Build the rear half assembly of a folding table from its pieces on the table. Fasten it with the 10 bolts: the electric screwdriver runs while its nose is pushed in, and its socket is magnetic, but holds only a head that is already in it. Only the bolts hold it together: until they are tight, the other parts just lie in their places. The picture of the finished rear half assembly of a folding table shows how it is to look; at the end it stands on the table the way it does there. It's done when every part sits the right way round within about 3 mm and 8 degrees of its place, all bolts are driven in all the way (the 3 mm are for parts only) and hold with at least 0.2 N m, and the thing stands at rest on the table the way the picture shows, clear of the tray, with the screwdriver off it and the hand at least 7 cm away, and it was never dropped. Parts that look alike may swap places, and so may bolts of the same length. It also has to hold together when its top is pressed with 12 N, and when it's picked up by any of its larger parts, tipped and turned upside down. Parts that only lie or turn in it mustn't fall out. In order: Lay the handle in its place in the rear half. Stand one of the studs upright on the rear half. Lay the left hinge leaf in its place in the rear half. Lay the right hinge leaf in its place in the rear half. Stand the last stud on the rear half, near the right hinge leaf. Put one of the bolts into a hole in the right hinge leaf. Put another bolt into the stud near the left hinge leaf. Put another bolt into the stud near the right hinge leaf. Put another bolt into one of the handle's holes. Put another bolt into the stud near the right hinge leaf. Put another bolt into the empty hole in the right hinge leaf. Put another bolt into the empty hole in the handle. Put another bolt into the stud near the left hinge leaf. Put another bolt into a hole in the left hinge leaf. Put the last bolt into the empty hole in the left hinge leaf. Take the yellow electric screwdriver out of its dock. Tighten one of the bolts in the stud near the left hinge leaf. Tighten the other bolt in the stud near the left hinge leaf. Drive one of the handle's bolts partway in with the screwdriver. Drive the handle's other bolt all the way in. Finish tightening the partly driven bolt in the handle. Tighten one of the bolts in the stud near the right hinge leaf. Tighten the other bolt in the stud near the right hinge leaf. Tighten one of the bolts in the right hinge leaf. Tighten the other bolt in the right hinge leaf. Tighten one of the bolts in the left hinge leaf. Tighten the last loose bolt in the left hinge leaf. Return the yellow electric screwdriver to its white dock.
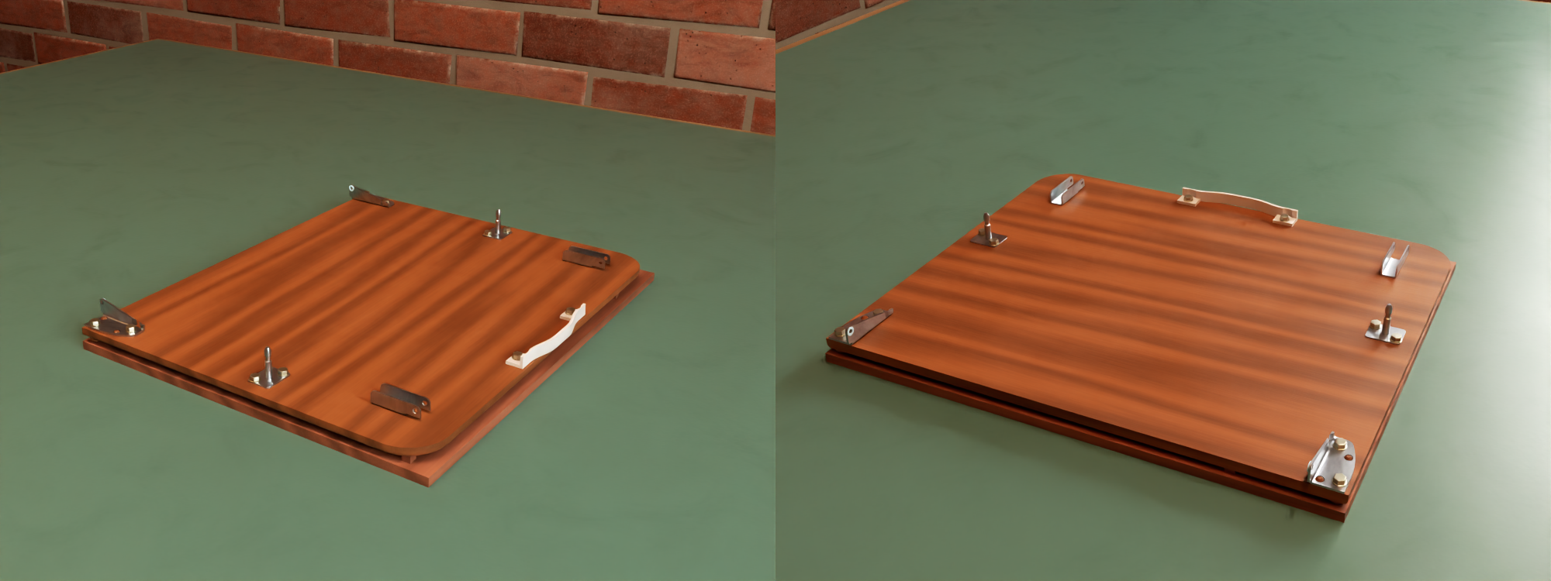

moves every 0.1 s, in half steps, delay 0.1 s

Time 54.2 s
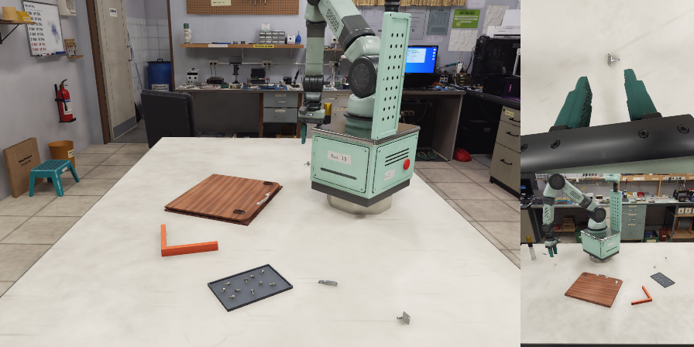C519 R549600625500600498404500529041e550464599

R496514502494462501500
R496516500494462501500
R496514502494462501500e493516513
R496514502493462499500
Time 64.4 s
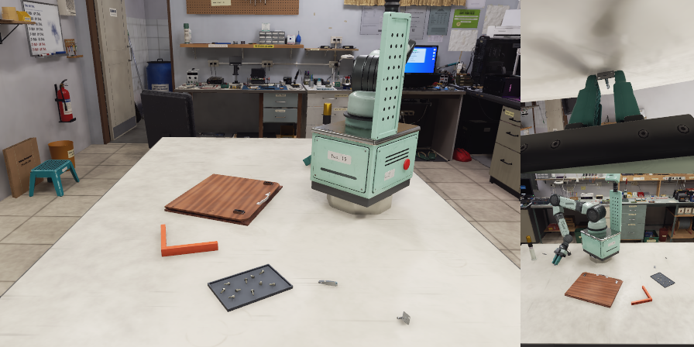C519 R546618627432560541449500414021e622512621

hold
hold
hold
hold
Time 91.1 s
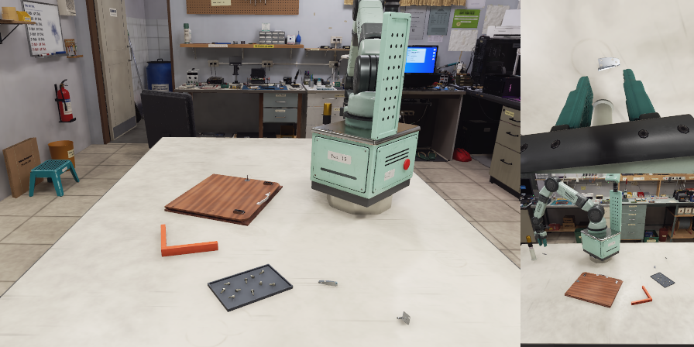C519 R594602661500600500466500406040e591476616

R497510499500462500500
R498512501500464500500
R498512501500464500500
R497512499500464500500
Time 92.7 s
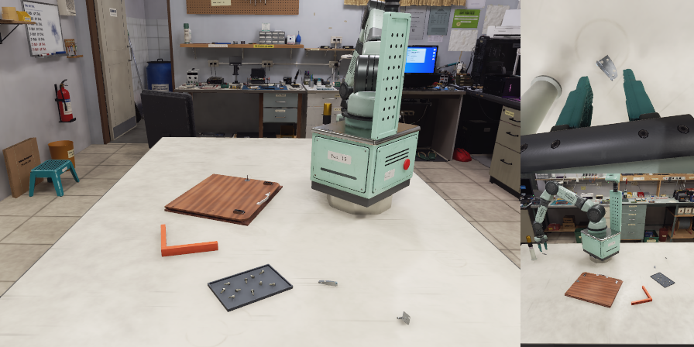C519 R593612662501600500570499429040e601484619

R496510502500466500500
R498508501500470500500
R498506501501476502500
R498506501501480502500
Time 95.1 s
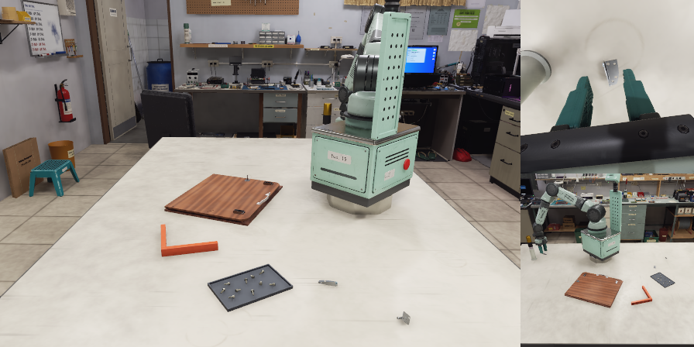C519 R592616662500600500591500459040e605488620

R499526498500496500500
R500520500
R500512500
hold
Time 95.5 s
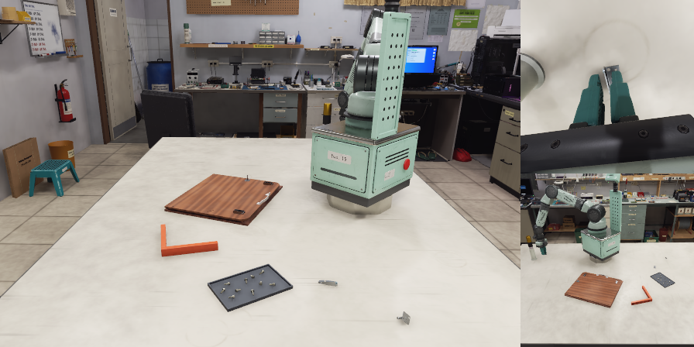C519 R592620662500600500592500461014e605492622

R500500500
hold
R500500500500500500486
hold
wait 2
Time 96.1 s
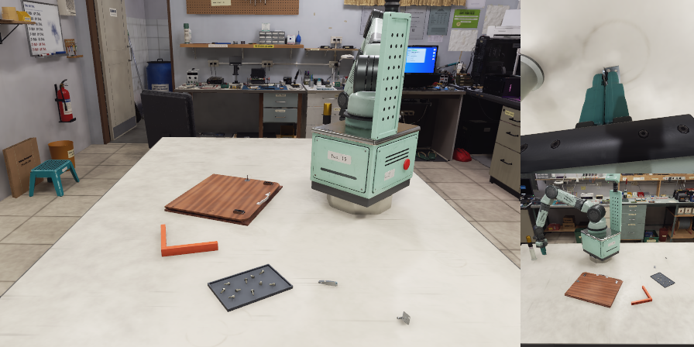C519 R592621662500600500592500461001e605492622

hold
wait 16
R500500500
R500486500
R498466501
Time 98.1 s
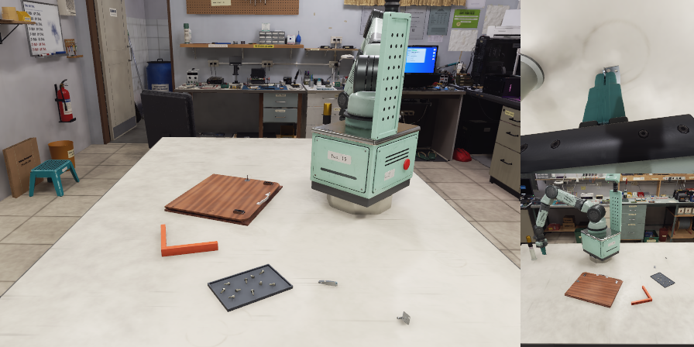C519 R592621662500600500592500461000e605492622

R492442498500496500500
R480422488500492500500
R461420478500488500500
R443426469499482498500
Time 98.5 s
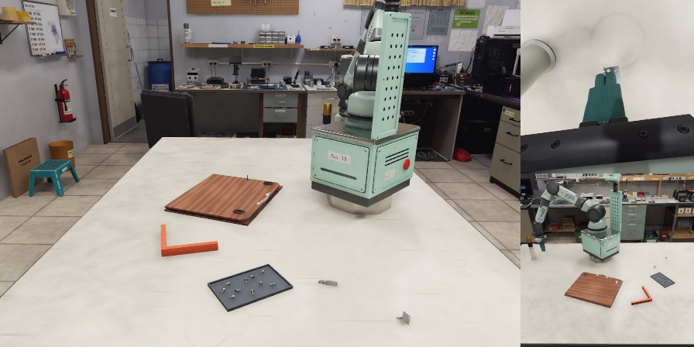C519 R590609661500600500593500464000e605483617

R432432462499476498500
R429436461498476501500
R428440459498476501500
R425442458500474500500
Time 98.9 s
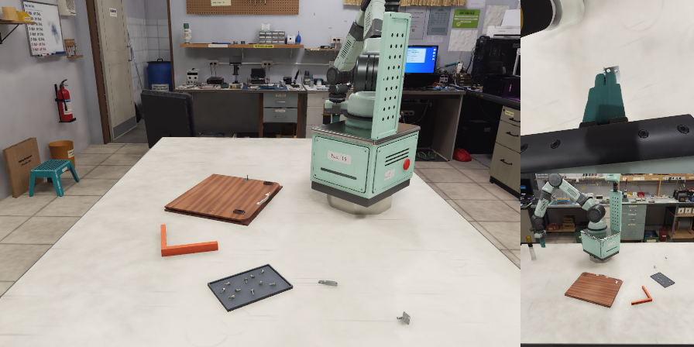C519 R576594653500600500598500479000e598470610

R423448457500474500500
R420452457498474501500
R421456454498472501500
R419458450500470500500
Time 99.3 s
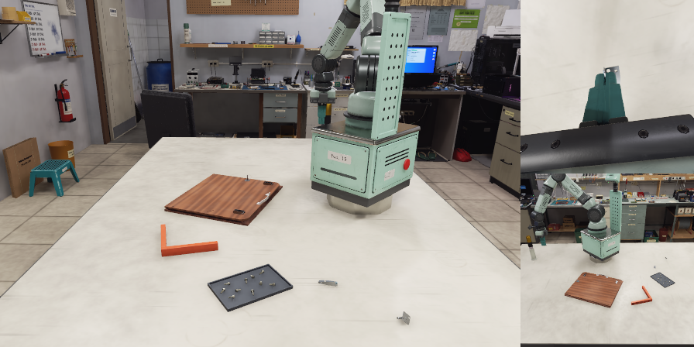C519 R559582644500600500600500498000e591461603

R418466449500472500500
R418472449498472501500
R417480447498472501500
R415486448500470500500
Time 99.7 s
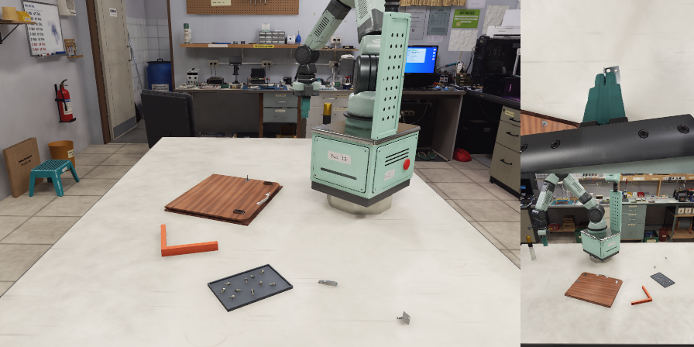C519 R541574633500600500598500520000e583455598

R413492444500468500500
R416500445498470501500e448502496
R416508445498472501500
R416514445500470500500
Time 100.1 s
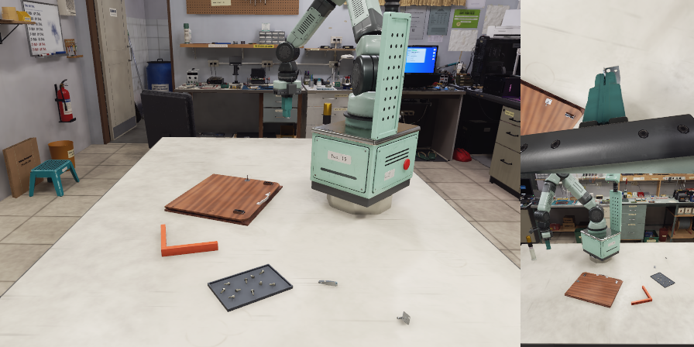C519 R522573622500600500591500542000e572455596

R418522444500470500500
R420528443500472500500
R422532444501472502500
R422536444501472502500
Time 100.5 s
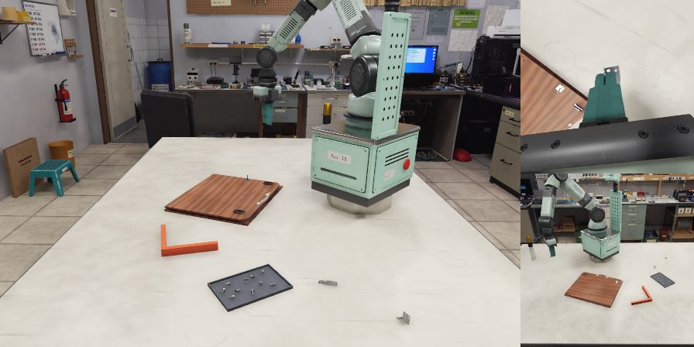C519 R504577610501600500579499561000e559459598

R424542443498472501500
R425548445498474501500
R429550447501474502500
R431554446501474502500
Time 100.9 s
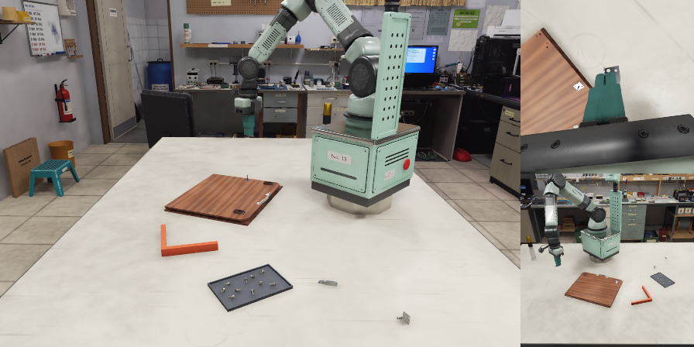C519 R488586598501600500565500576000e543468599

R434556449500476500500
R432560450500476500500
R439558453501478502500
R445556457501480502500
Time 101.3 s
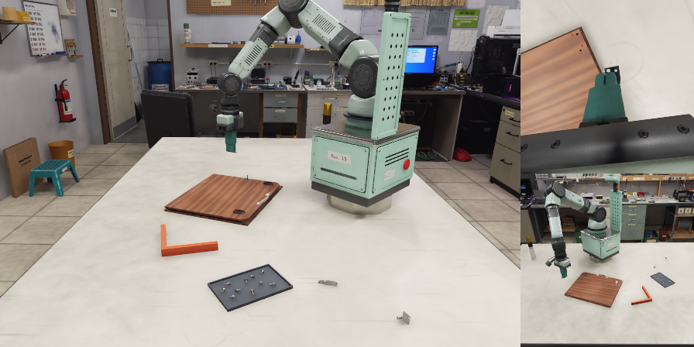C519 R473599586501600500550500587000e527480597

R453550464500482500500
R464542471500486500500
R475530479501492502500
R484520486501494502500
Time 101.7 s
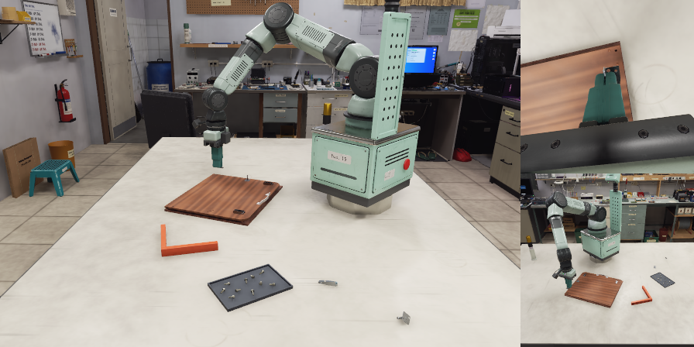C519 R463609579501600500539499592000e516492594

R489510492
hold
hold
hold
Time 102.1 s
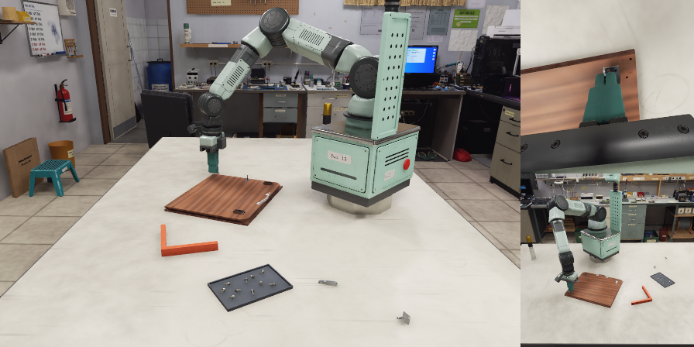C519 R460612576500600501535499594000e514495592

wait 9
R502504508
R503508519
R504510525
R502510521
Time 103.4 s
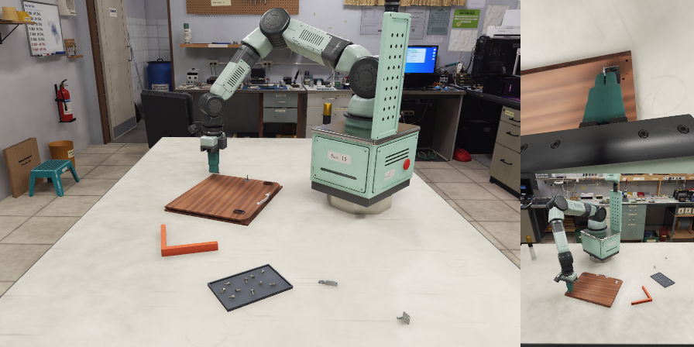C519 R460613578500600501535499594000e514495593

R502512512
R501512506
R501508502
hold
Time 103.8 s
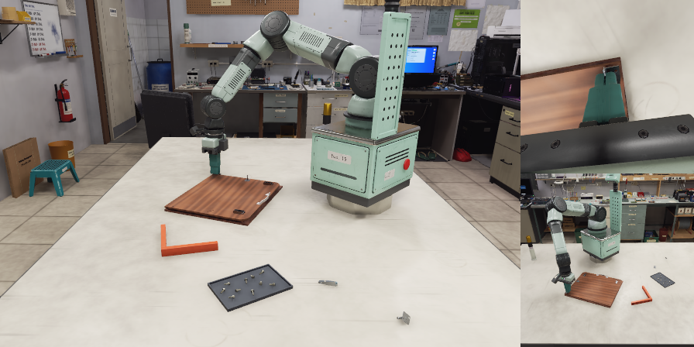C519 R461616582500600501535499594000e515497595

R500500500
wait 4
R500502500
R500504500
R500504500
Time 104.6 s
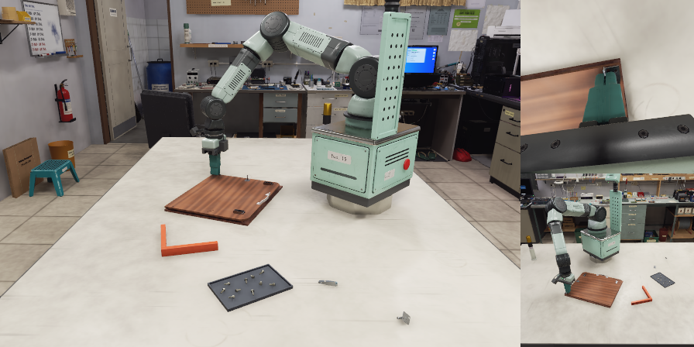C519 R461616582500600501535499594000e515497595

R499504498
hold
R498502501
hold
R497502499498500501500
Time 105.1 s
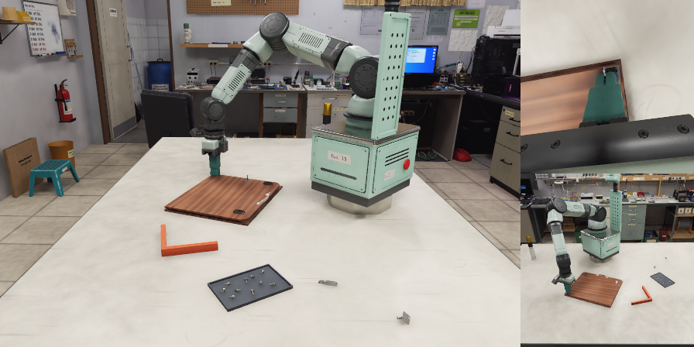C519 R461617582500600501535499594000e514498595

R499502498
hold
R501502497500500500500
R502502499
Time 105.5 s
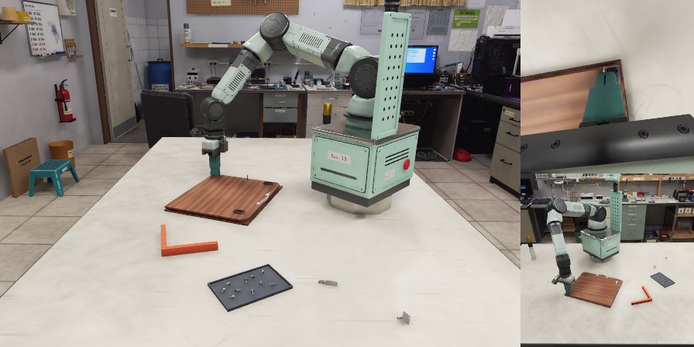C519 R461617582500600500535500594000e514498595

hold
R501502502
hold
R500502500
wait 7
Re496496493
hold
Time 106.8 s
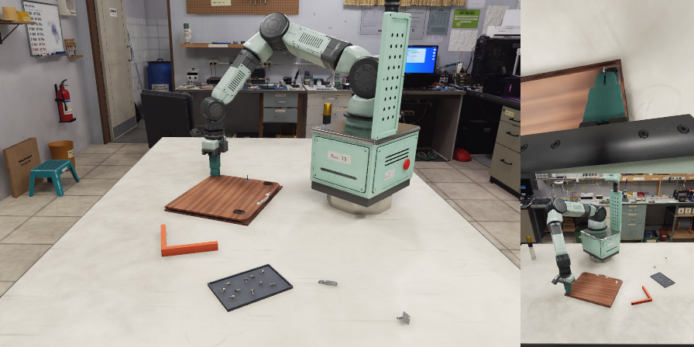C519 R461617582500600500535500594000e514498595

R500502500500500500514
R500502500500500500512
hold
hold
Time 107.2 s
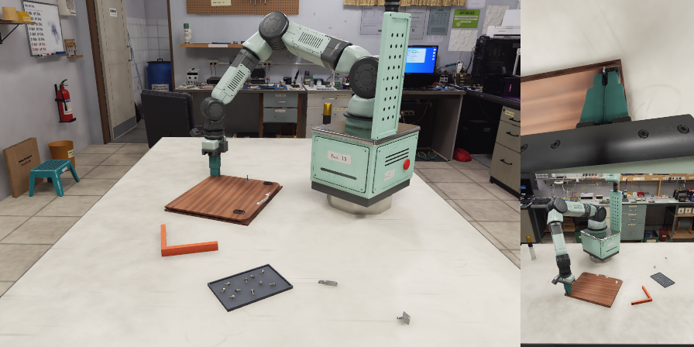C519 R461617581500600500535500594012e514498594

R500498500500500500528
R500488500
R502478499
R506472499
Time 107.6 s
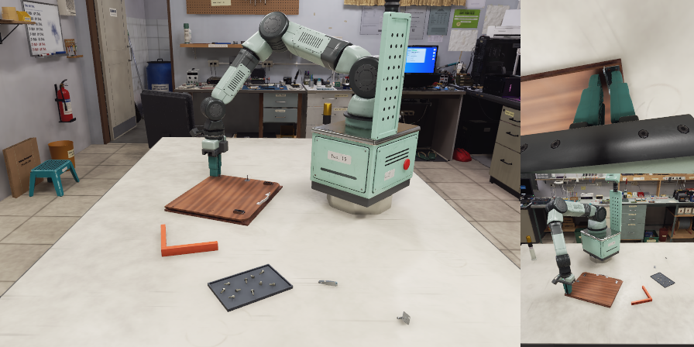C519 R461616581500600500535500594021e514497594

R510472497
R510478497
R510486497
R504492500
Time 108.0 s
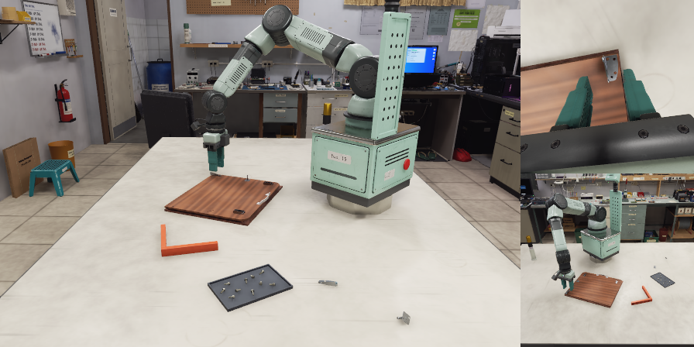C519 R463611581500600500535500594041e516492594

hold
hold
hold
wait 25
R502500495500500500519
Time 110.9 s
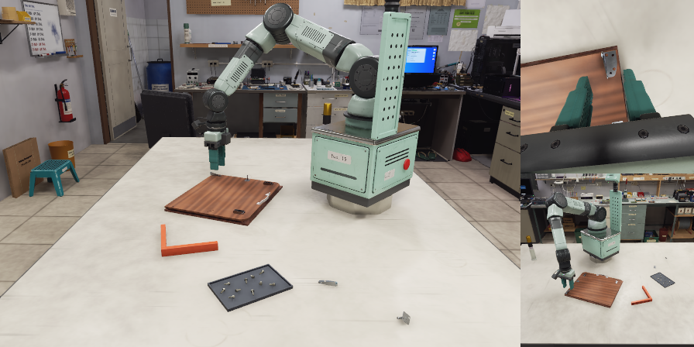C519 R463610581500600500535500594041e517491594

R507496478
R513490457500502500500
R521484432500504500500
R528482412500506500500
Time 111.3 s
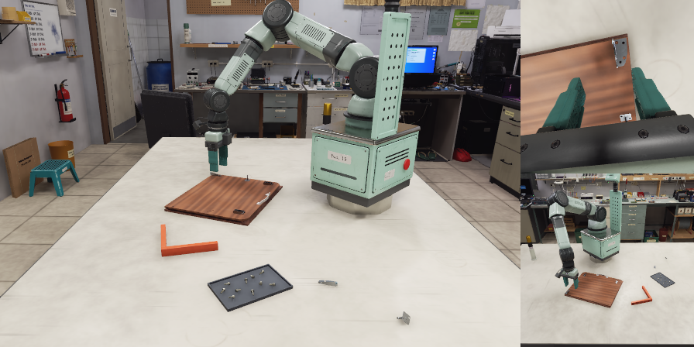C519 R465608574500600500536500593060e516489592

R532482403500508500500
R533482401500506500500
R531482402500506500500
R535484400499506498500
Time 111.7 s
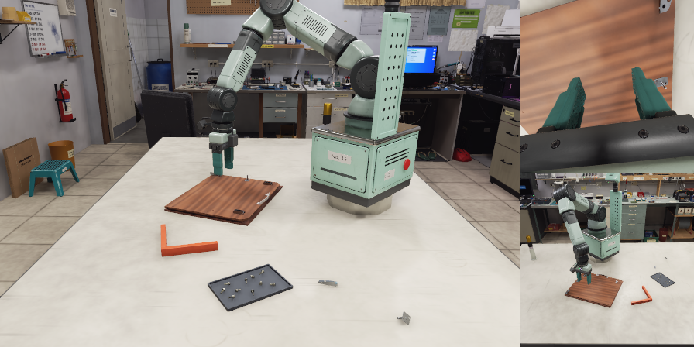C519 R472604553500600501541500591060e513480579

R537486403499506498500
R536488402500506500500
R537490403500508500500
R539490404499508498500
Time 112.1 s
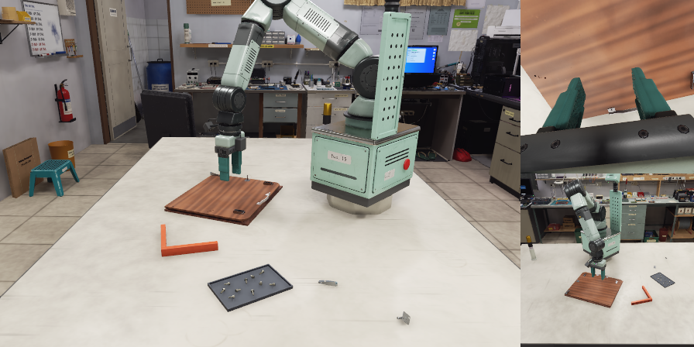C519 R479601532500600501545500589060e511474563

R543490402499506498500
R544490399500506500500
R543490402500506500500
R543490402498506501500
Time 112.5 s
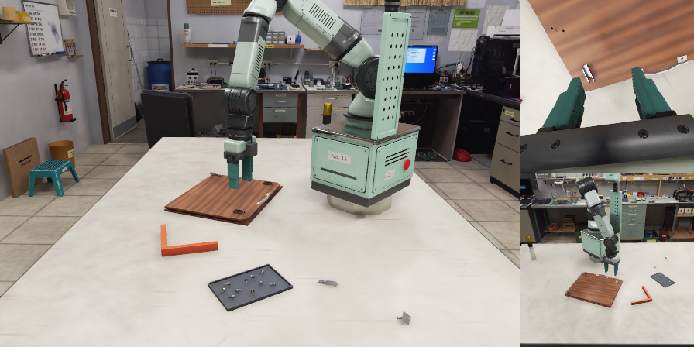C519 R488599510500600501550500587060e510470546

R542494405500506500500
R542494405500506500500
R546494403499506498500
R549496406499506498500
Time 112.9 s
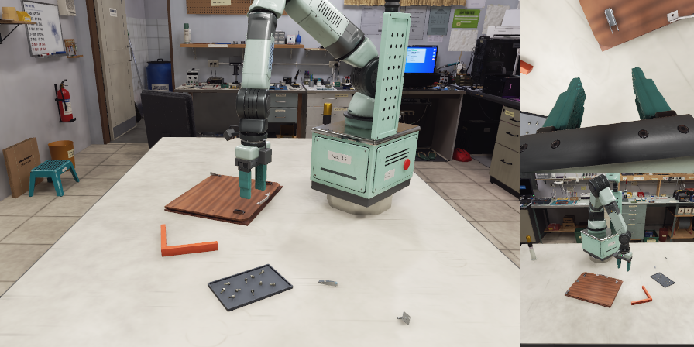C519 R497598489500600500554500584060e512468529

R551500405500506500500
R549500406500508500500
R549498408500508500500
R552498406500506500500
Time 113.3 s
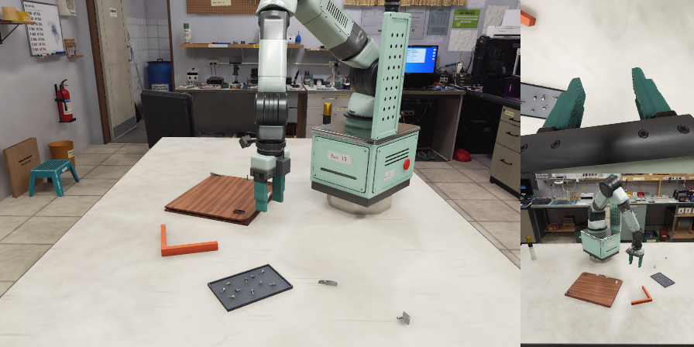C519 R508597469500600501558500581060e516469513

R554500405500506500500
R554502405498506501500
R552504411498506501500
R553504413499506498500
